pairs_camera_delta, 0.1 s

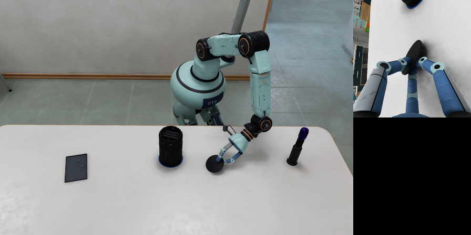R 196 191 1407, -74 68 2, 44 46 77, 1, tips 0 -11 147, 7 4 146, -5 4 147. Base. Camera 1109, 1 -75 -66

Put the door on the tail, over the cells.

position x=-1 y=-15 z=-13 rotation rx=-0.5 ry=+0.3 rz=-0.4 grip=-1 thumb thumb_x=+0 thumb_y=+6 thumb_z=-3 index index_x=-6 index_y=-4 index_z=-4 middle middle_x=+8 middle_y=-5 middle_z=-5 | base forward=+0 left=+0 turn_left=+0.0
